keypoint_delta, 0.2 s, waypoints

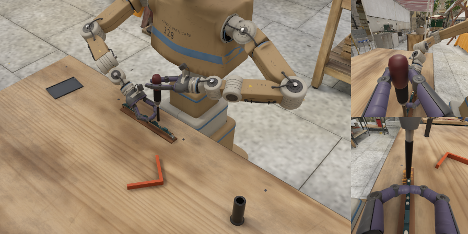R -104 1122 1232, 64 50 -58, -67 0 -75, 0, tips 0 -6 130, 0 5 130. L -88 930 1241, -91 14 39, 40 -2 92, 13, tips 0 -8 150, 0 -37 157. Base. Camera 1178, -1 67 74, 100 1 0

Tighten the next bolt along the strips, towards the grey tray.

R500500500t500502498i500495497 L502503505489503477501502499t506450459i495562483 B500500500
